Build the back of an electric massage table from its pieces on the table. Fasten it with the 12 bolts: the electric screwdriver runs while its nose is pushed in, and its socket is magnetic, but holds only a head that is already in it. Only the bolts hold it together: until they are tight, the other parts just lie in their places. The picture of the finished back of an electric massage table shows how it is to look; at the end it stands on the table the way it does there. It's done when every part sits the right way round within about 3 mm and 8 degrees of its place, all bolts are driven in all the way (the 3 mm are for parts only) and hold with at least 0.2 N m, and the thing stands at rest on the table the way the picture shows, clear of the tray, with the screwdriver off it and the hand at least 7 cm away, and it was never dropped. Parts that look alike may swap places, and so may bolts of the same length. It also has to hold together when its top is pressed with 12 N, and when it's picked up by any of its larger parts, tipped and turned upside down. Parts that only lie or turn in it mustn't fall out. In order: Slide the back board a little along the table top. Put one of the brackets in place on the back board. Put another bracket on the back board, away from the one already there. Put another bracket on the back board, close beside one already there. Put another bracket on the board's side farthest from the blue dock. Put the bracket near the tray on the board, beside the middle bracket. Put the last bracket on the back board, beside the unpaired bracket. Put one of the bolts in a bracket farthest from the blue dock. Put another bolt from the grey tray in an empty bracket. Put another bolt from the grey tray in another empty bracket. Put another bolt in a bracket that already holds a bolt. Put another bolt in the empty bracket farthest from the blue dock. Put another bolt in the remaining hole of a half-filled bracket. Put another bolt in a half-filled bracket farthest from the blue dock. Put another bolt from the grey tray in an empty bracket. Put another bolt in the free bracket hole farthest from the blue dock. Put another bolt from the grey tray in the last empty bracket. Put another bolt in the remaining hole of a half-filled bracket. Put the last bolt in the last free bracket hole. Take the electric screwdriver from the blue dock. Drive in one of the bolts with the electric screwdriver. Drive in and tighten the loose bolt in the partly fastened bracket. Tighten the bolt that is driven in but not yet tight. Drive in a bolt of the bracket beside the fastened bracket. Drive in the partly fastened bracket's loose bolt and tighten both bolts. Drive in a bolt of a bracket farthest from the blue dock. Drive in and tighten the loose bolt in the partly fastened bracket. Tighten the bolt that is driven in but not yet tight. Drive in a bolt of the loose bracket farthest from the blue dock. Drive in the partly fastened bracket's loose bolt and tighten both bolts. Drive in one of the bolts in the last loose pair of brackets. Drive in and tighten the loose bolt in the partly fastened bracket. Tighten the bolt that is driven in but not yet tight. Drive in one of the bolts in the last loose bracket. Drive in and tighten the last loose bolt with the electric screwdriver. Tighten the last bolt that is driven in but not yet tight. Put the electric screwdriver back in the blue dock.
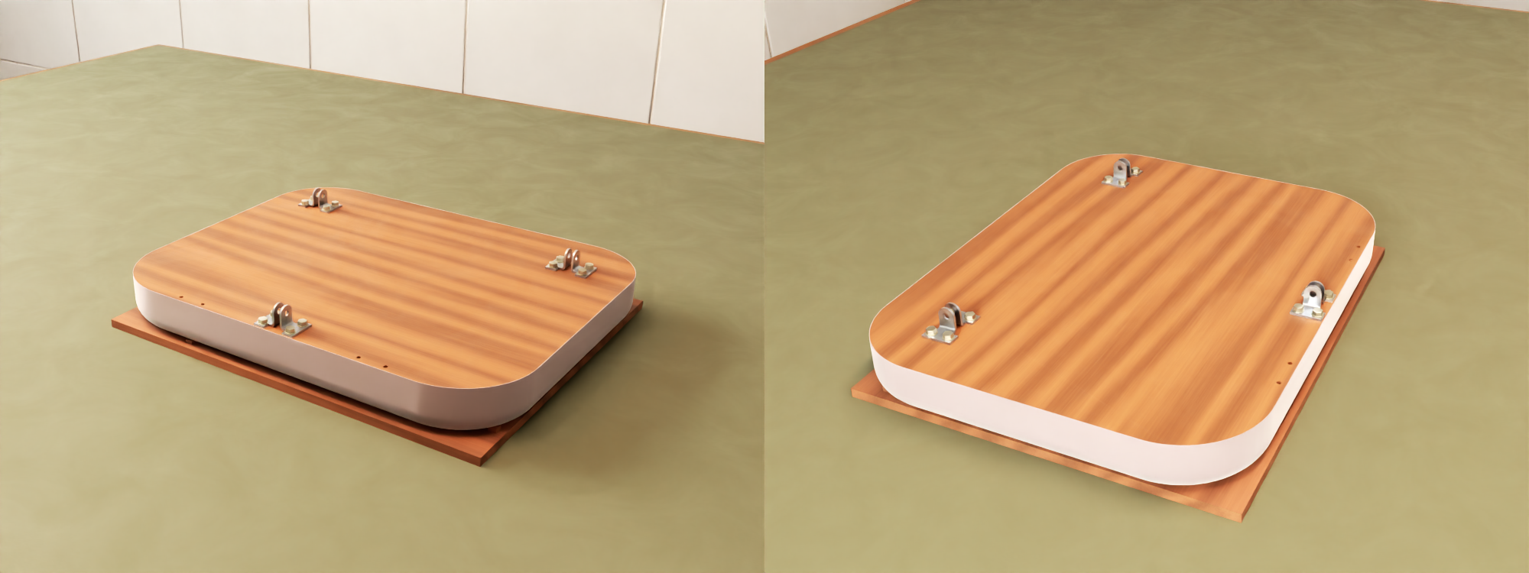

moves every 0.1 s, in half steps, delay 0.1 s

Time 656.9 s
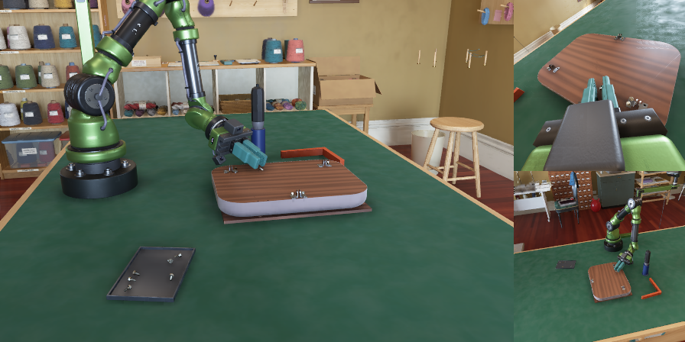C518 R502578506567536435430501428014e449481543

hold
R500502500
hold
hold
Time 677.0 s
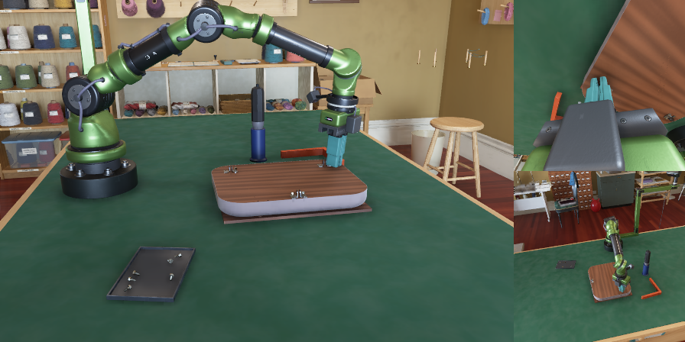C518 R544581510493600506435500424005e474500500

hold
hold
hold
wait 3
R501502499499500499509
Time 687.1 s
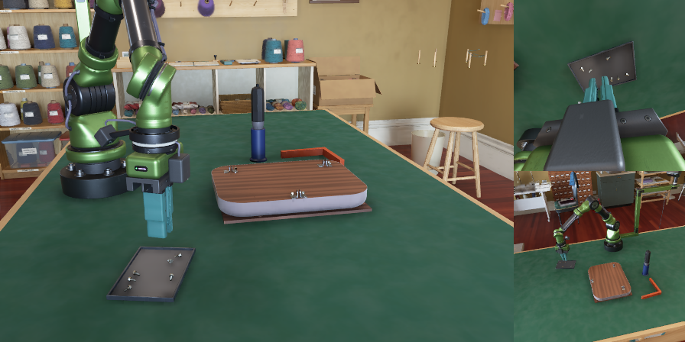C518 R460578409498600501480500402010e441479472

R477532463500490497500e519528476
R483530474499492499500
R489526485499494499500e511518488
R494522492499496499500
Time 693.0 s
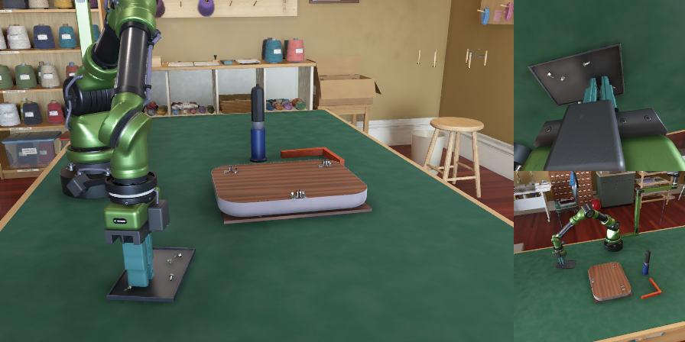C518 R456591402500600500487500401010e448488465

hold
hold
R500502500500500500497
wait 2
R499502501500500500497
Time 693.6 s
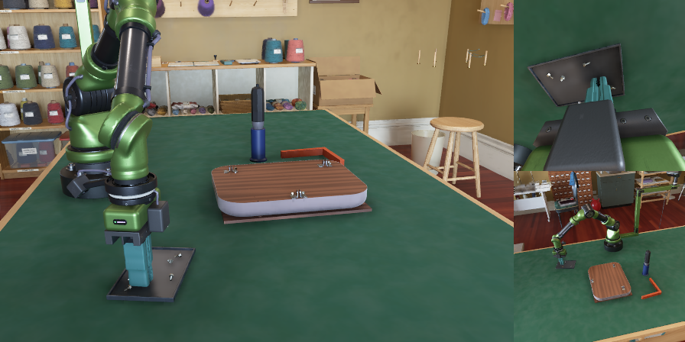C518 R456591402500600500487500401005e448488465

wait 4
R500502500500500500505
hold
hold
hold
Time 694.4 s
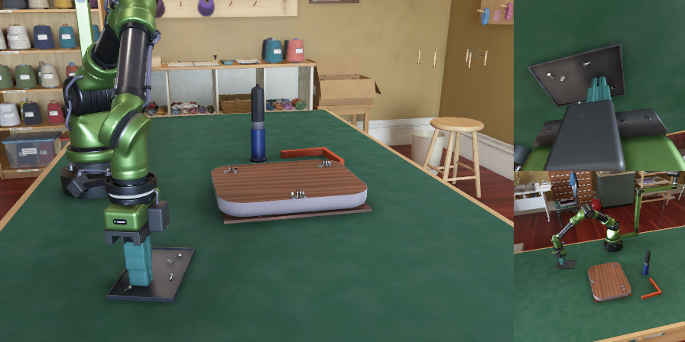C518 R456591402500600500487500401002e448488465

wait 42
R500500500
R499490501
R500478503500498500500
R507466507500492500500
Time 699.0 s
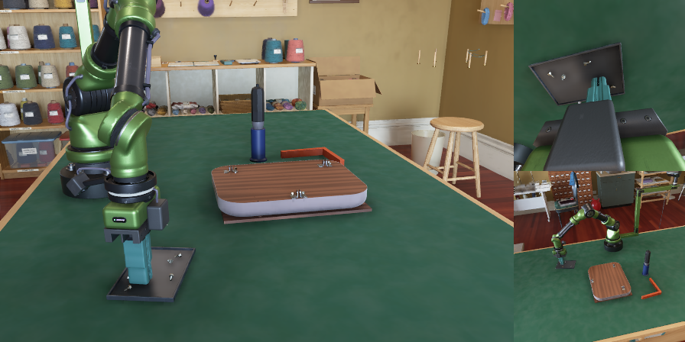C518 R456589403500600500487500401002e447487466

R519458517500486500500
R536452535500476500500
R551452548501468501500
R565458556501464501500
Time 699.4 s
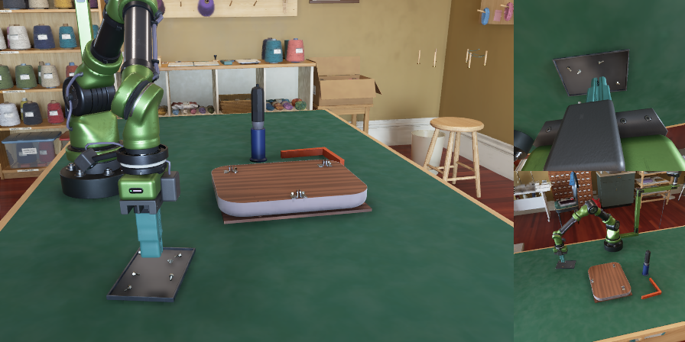C518 R463579409500600500504500400002e446481474

R574468561500464500500
R576474568500464500500
R574478570500466500500
R573482571501466499500
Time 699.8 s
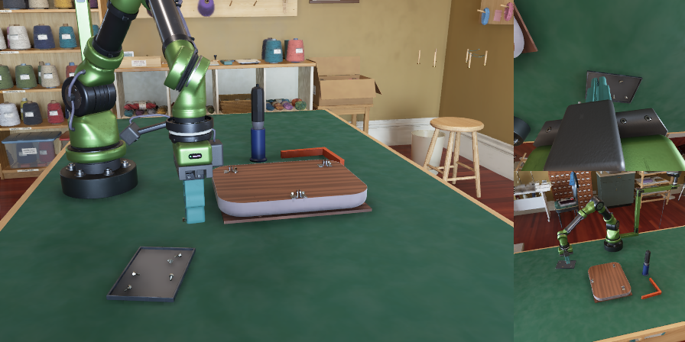C518 R479573423500600499530499405002e447477483

R572484570501468499500
R574486567500468500500
R578488565500468500500
R576494568501466501500e523508529
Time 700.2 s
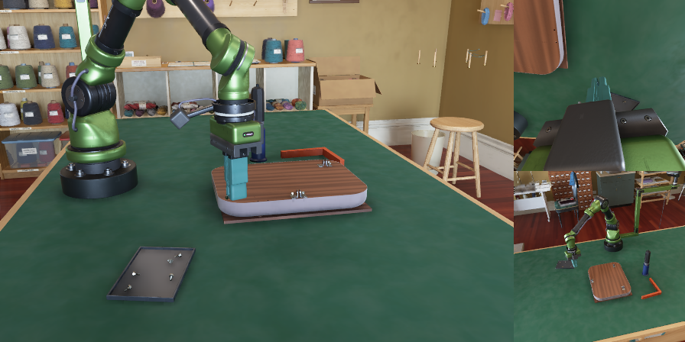C518 R495570438500600500552500415002e449476489

R572496570500466500500
R569500570500468500500
R569502573501468499500
R572506573501466499500
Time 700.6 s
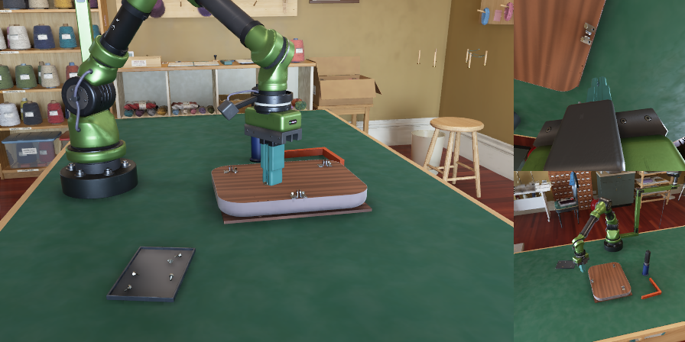C518 R510570453500600500571500430002e454478495

R573508571500464500500
R573514571500464500500
R573516568500464500500
R567518560501466499500
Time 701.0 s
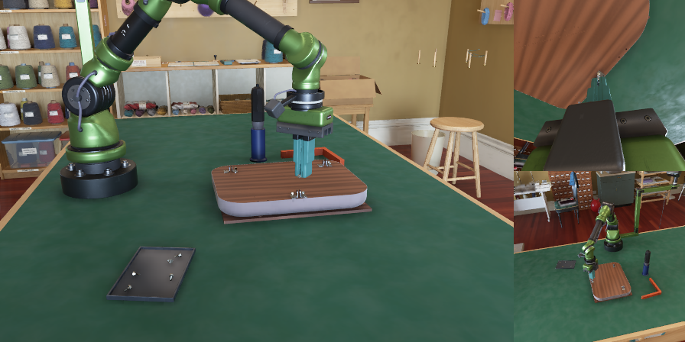C518 R526572468499600500588500452002e461483498

R558520549501470499500
R544520537500476497500
R531520528499480499500
R518520516500486500500
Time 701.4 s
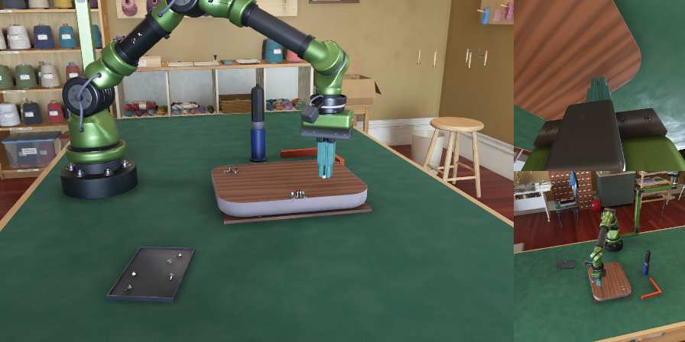C518 R535577477500600500595500469002e467489500

R509520511500490500500
R504516504
R501516501
R500512497
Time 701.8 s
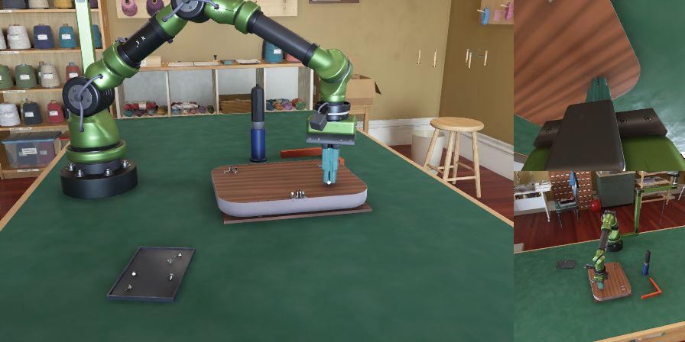C518 R537581478500600500596500474002e469491500

R500508497
hold
hold
R500500500
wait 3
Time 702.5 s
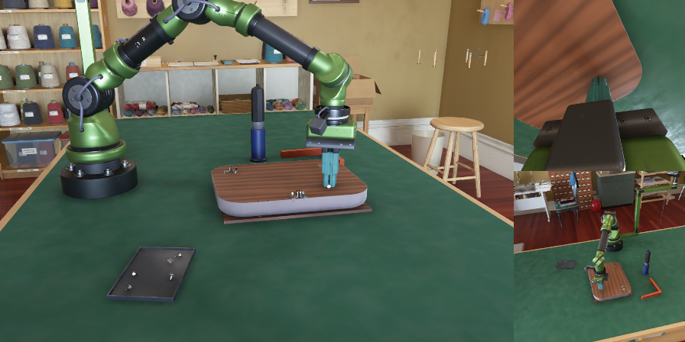C518 R537582478500600500596500473002e469492500

R500500500500500500514
R500500500500500500512
hold
hold
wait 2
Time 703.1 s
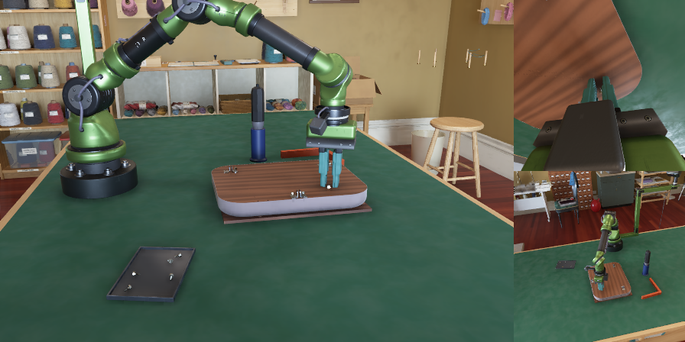C518 R537582478500600500596500473014e469492500

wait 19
R500498500503500500500
R500494500511500497500
R500490497522500493500
R500490497535500491500
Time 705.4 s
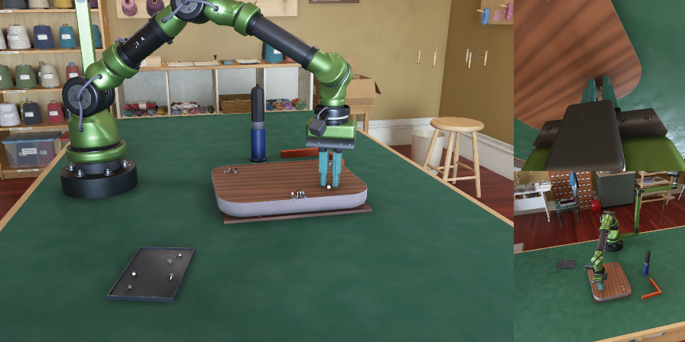C518 R537581478503600508596500473014e468491496

R498490496548500489500
R498492496556500486500
R500490497561500483500
R500492497564500482500e490546418
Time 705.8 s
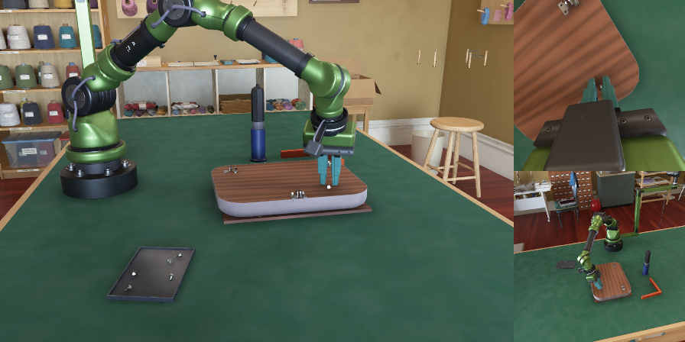C518 R537579477512588545596500473014e465495480

R500492494563500484500
R498496493557500484500
R497498492552500485500
R497500494545500486500
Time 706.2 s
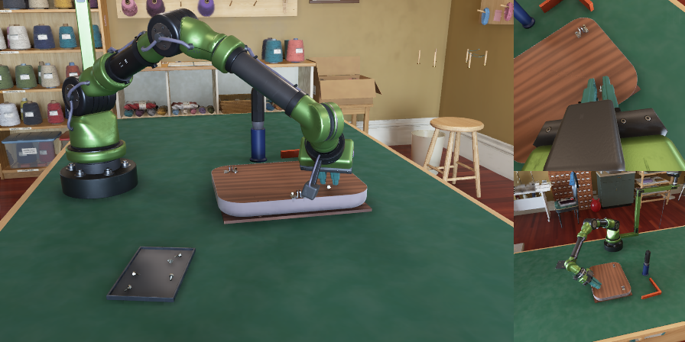C518 R536577476521559578596500474014e463508464

R498502496539500489500
R498502496531500493500
R500504497522500493500
R500504500514500496500
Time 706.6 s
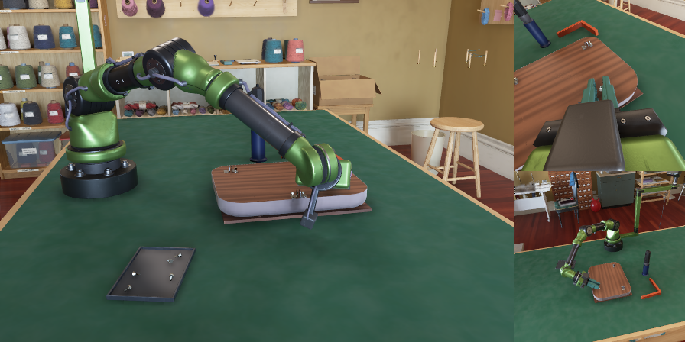C518 R536578475524538589596500474014e462519458

R499506501
hold
R500502500
hold
hold
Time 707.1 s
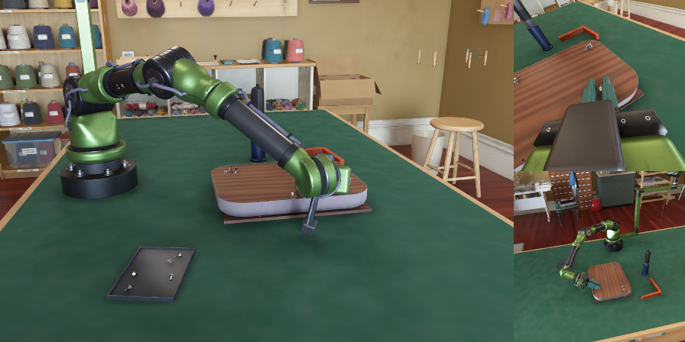C518 R536578475525536590596500474014e462521457

hold
hold
R500500500500500500496
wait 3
R500500500500500500497
hold
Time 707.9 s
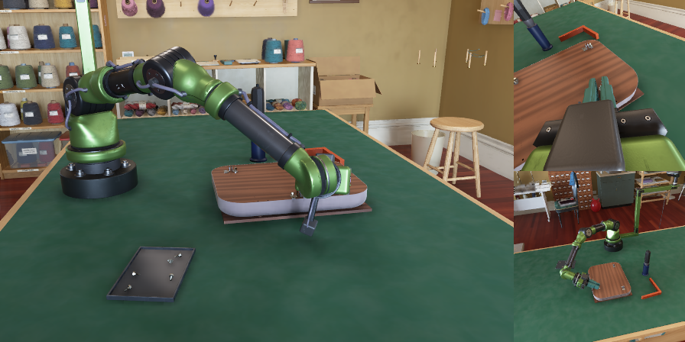C518 R536578475525536590596500474006e462521457

R500500500500500500497
hold
hold
R500500500500500500505
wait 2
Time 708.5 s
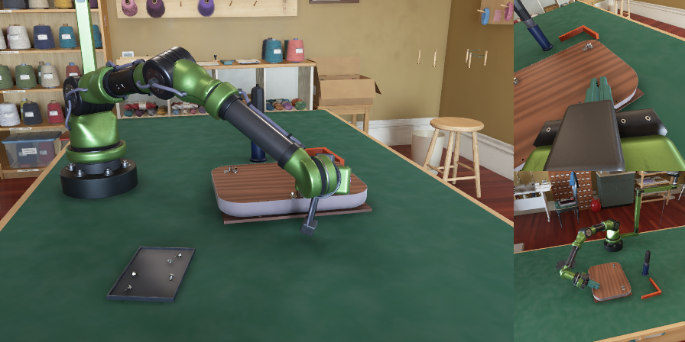C518 R536578475525536590596500474005e462521457

hold
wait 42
R500498500
R500490500
R500482500497504500500
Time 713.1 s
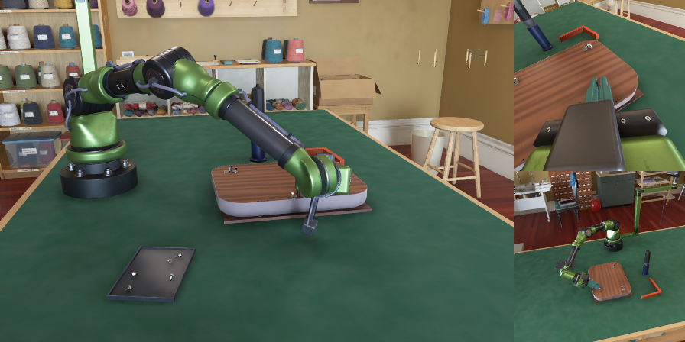C518 R536578475525536590596500474005e462521457

R499474499489516503500
R494472497482530508500
R491474495475544513500
R490480491470554516500
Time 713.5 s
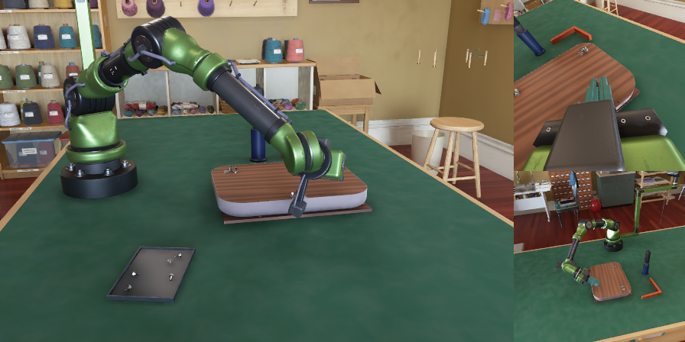C518 R535572475540548578589501454005e456501461

R488486489467558522500
R487490491469560526500
R488492489473560530500
R488494486476560532500
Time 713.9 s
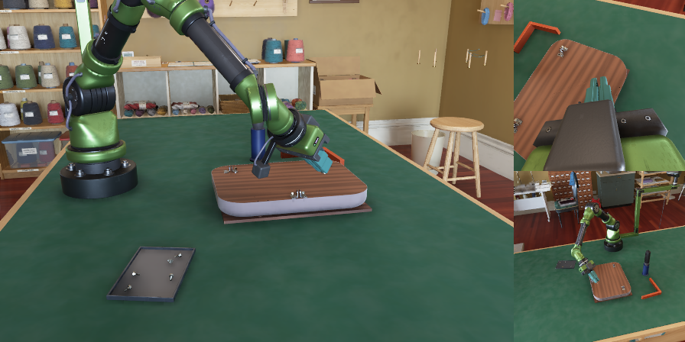C518 R532569472556571543561501420005e448480478

R488498484479560535500
R486498482483560536500
R488500481488560537500
R489502479492562539500
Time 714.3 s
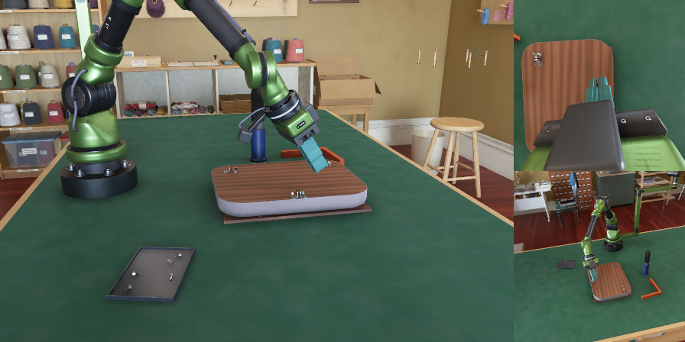C518 R529569469546588510521500402005e448473495

R489502479498562538500e543520571
R489504479502562540500
R488506481506560538500
R488508481509558535500
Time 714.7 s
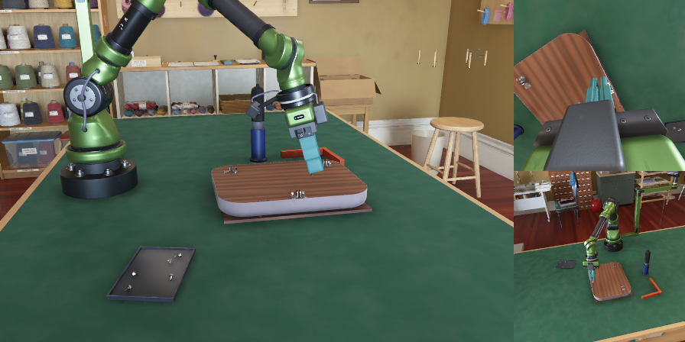C518 R527570464520598496476501403005e458479507

R489512485510552531500
R489516488511544526500
R492518488512538522500
R495520490512530516500
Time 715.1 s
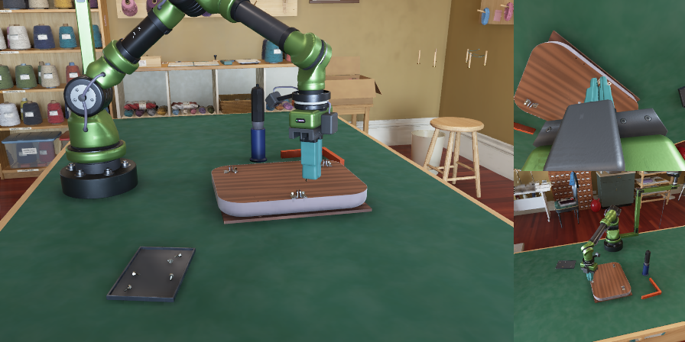C518 R525573461499600500444500417005e467489506

R495520493509522511500
R497518497506514505500
R499512499
hold
